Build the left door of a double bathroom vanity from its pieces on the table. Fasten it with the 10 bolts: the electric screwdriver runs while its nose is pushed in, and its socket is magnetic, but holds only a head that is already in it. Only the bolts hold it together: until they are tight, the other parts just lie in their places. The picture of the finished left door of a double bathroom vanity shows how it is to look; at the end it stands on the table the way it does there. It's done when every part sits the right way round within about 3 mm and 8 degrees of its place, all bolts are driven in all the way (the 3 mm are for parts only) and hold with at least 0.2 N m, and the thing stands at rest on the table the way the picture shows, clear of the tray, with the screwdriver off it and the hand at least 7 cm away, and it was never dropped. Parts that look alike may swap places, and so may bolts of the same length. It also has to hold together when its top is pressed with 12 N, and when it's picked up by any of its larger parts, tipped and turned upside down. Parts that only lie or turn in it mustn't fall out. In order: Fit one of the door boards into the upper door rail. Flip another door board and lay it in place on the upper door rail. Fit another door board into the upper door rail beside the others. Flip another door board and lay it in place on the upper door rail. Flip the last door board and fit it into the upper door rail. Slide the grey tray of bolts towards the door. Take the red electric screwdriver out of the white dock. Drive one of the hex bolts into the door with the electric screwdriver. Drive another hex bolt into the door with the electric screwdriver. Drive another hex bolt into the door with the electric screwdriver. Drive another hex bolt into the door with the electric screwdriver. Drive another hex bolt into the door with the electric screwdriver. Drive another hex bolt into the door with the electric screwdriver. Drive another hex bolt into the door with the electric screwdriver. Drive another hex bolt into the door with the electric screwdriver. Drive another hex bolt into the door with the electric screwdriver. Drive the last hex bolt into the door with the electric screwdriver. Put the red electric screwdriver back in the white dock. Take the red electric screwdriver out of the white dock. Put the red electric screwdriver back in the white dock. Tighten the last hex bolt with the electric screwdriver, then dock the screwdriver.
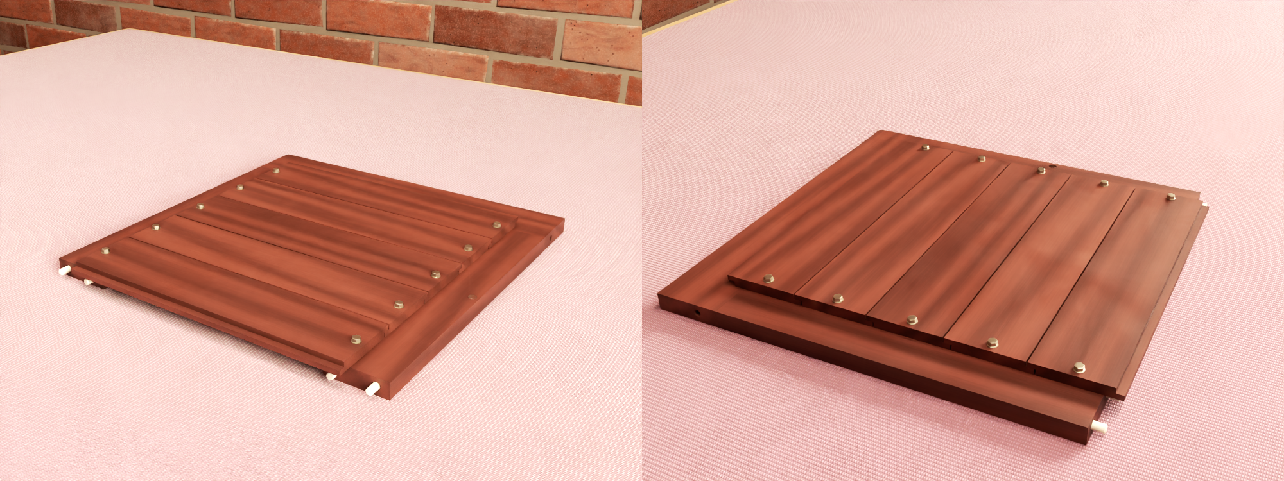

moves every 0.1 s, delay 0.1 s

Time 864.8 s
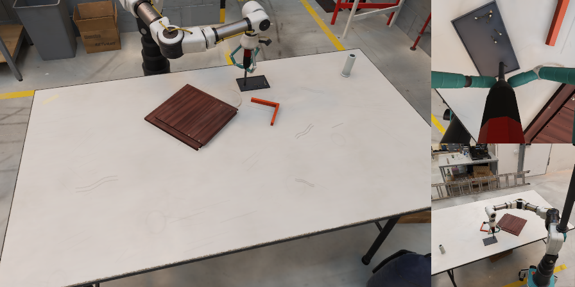C549 R535733567498600499439498421018t500484666i513506666m486507666e458668529

R495499497500475500500
R495498497500475500500
R496499498500475500500
R496499498500475500500
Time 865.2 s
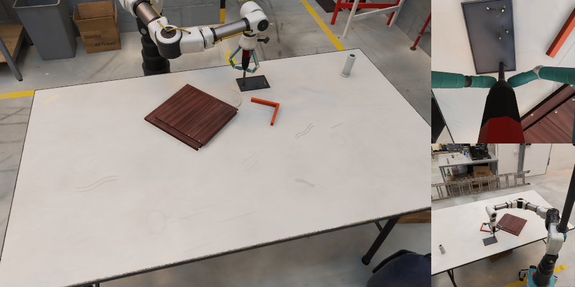C549 R533733565498600498467498406018t500484666i513506666m486507666e456667528

R496498498500475500500
R495498498499475500500
R496498497499478500500
R496499496499482500500
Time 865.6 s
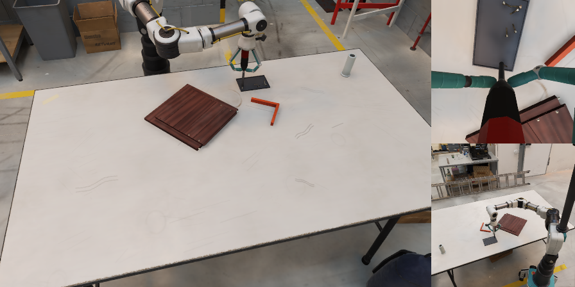C549 R533733564499600498490498400018t500484666i513506666m486507666e455666527

R497498494500490501500
R498498493500498501500
R499498494500503501500
hold
